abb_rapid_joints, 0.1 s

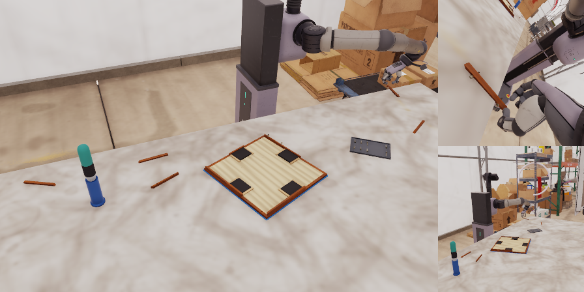R joints 96 34 56 55 -49 -101 -152, 493 -234 13, -1 1 -100, -97 26 1, 10, tips 15 23 90, 14 56 92, 6 37 62, -8 34 55. Torso joints 661. Base. Camera -861 -1488 914, 28 74 -61, 94 -35 0
MoveAbsJ [96.2,34.1,55.9,55.2,-49.0,-101.2,-151.5], vmax, fine, tool0;
g_MoveTo 10.1;
Set_thumb [14.5,23.4,90.4];
Set_index [14.4,55.7,92.0];
Set_middle [5.6,36.6,62.4];
Set_ring [-8.1,34.2,54.9];
Set_torso [661.3];
Set_base [0.0,0.0,0.0];

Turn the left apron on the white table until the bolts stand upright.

MoveAbsJ [95.8,32.0,56.3,54.5,-48.0,-100.8,-150.1], vmax, fine, tool0;
g_MoveTo 10.2;
Set_thumb [14.6,23.5,90.0];
Set_index [14.5,55.6,92.1];
Set_middle [5.6,36.6,62.6];
Set_ring [-8.2,34.2,54.2];
Set_base [-0.1,0.0,0.0];
